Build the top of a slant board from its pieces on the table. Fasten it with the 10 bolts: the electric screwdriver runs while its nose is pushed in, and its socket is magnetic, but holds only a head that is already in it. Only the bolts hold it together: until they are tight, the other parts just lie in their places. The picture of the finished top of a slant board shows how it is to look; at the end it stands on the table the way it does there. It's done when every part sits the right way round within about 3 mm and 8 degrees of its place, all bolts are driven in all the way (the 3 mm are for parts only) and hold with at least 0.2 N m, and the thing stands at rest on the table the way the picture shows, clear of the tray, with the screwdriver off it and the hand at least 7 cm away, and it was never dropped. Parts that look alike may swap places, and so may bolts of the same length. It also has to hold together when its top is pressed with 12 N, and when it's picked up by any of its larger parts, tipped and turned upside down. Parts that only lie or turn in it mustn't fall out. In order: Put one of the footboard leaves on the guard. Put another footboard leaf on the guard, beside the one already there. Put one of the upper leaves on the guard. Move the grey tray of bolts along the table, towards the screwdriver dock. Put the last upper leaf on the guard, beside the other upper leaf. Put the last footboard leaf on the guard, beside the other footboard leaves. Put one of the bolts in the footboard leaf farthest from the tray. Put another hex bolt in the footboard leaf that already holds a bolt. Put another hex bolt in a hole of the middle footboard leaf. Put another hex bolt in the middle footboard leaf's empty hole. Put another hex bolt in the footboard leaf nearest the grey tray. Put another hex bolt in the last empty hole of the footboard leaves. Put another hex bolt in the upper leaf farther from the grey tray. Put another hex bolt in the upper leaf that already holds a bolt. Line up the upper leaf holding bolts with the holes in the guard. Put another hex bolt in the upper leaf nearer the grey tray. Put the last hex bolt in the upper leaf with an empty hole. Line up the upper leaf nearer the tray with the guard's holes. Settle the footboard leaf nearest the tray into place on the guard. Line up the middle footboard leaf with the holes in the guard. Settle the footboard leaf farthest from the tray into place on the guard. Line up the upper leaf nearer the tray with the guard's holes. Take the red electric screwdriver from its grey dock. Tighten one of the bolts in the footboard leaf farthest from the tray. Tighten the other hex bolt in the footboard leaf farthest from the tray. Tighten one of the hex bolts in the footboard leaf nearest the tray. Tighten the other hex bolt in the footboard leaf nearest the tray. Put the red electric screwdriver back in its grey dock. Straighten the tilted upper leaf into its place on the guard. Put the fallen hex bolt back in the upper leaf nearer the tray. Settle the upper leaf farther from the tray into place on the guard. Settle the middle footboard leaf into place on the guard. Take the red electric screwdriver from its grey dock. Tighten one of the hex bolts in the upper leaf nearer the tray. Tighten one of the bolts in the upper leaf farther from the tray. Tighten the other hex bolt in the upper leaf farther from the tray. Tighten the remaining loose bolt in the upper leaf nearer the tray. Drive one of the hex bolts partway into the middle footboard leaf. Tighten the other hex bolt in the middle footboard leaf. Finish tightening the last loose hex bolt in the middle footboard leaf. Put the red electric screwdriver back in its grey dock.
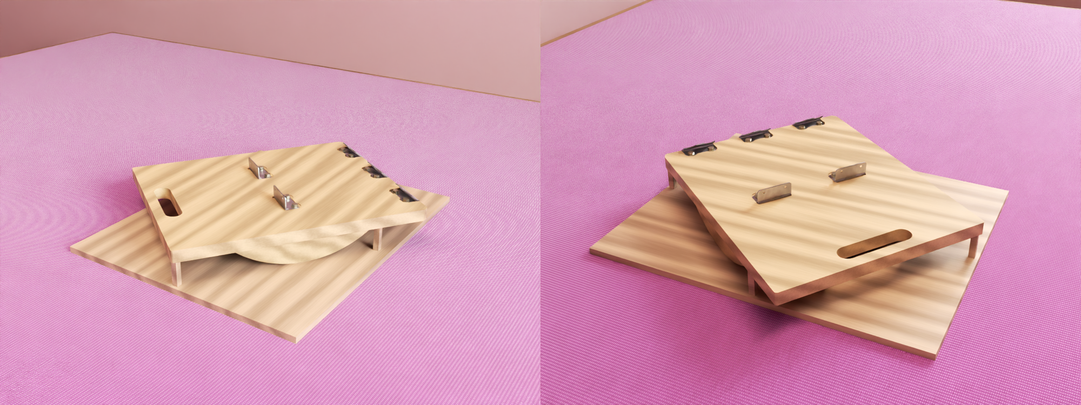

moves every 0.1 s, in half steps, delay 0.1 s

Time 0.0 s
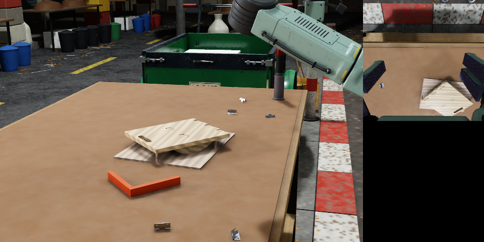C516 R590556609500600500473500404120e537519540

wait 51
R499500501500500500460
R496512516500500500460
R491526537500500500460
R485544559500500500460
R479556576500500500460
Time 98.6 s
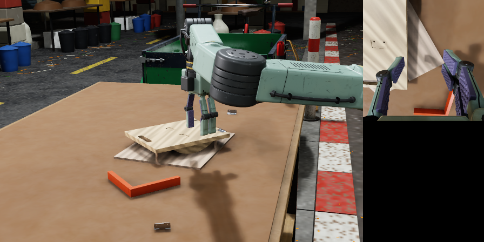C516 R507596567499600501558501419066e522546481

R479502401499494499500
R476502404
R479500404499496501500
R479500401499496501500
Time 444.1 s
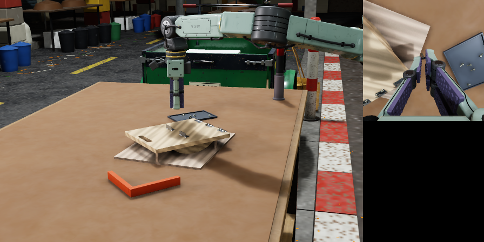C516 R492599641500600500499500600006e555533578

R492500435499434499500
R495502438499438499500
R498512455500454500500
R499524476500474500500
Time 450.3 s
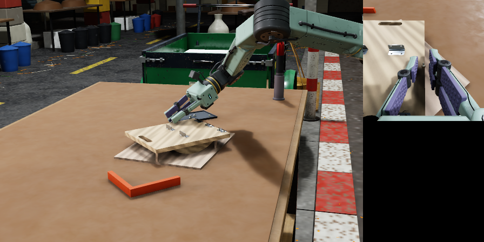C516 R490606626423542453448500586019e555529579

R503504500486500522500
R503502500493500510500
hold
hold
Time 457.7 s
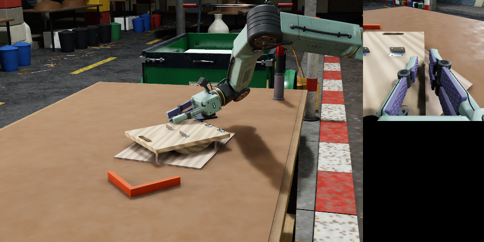C516 R491607626417526450448500586019e552534587

hold
hold
hold
hold
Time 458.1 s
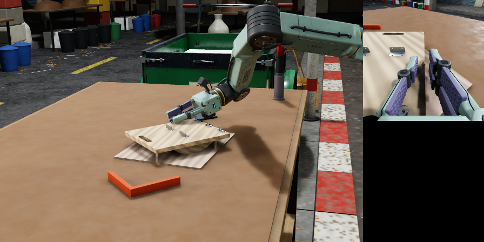C516 R491607626417526450448500586019e552534587

hold
hold
hold
hold
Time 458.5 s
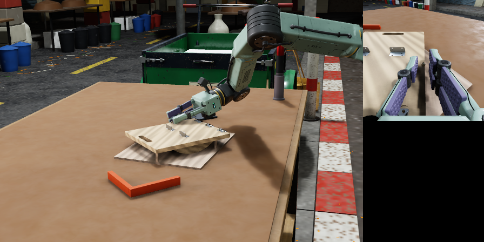C516 R491607626417526450448500586019e552534587

hold
hold
hold
hold
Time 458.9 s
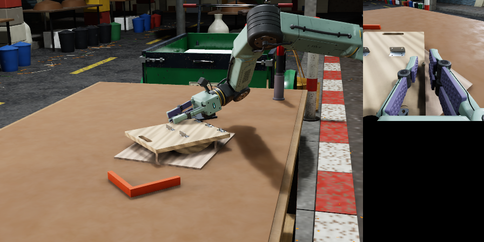C516 R491607626417526450448500586019e552534587

hold
hold
hold
hold
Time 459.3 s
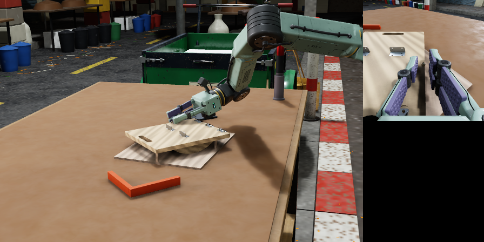C516 R491607626417526450448500586019e552534587

hold
hold
R500500500500500500481
hold
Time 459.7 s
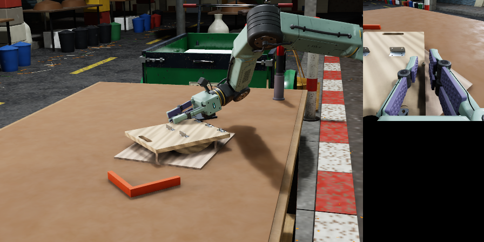C516 R491607626417526450448500586019e552534587

hold
hold
hold
hold
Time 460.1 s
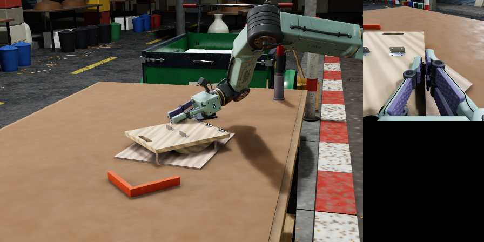C516 R491607626417526450448500586006e552534587

hold
hold
hold
hold
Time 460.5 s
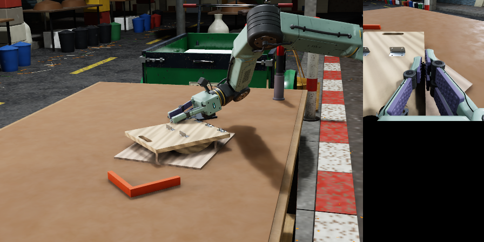C516 R491607626417526450448500586005e552534587

hold
hold
hold
hold
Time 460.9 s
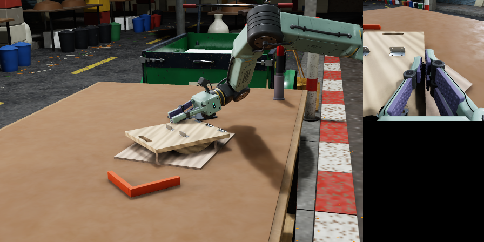C516 R491607626417526450448500586005e552534587

hold
hold
hold
hold
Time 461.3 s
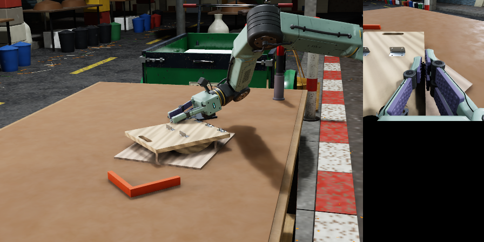C516 R491607626417526450448500586005e552534587

hold
R499492499503500497500
R500482497507500490500
R496468496514500475500
R492458494526500455500
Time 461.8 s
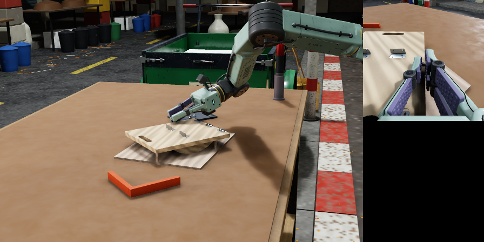C516 R491604626419532451448500586005e553532585

R493456493535508438500e544470396
R497466491538520430500
R496480490535534430500
R496486493532544430500e536516423
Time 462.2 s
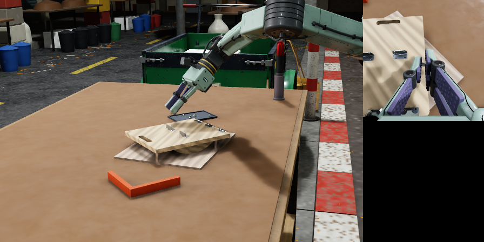C516 R490597624439573469456502590005e561526567

R499492496523550432500
R499498499515556435500
R501500501506564444500
R506502503498574458500
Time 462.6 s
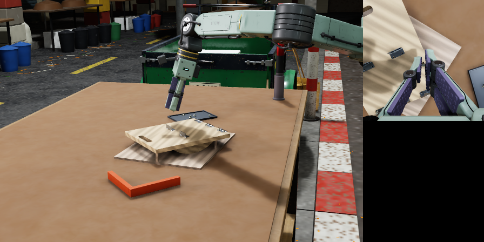C516 R489595624476597497493501600005e565530557

R510502504493582476500
R514502506493586490500
R516502504494586497500
R516502504494588500500
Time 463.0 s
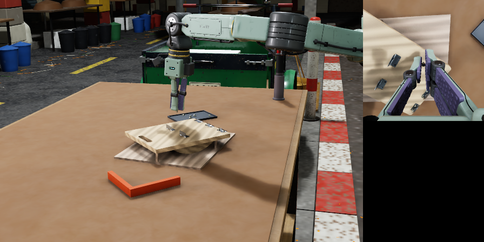C516 R492596625492600502551503586005e561535561

R517502506496588501500
R521502505496588501500e507502487
R524502502497588503500
R523500500497588503500
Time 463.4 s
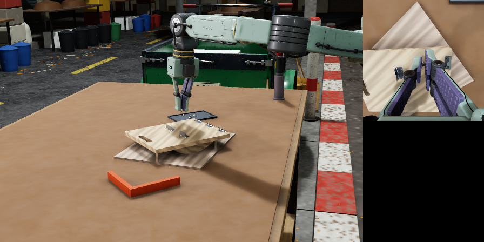C516 R496596626493600503592506539005e562536559

R521500499499588501500
R520504500499588501500
R521504499499588504500
R520504497499588504500
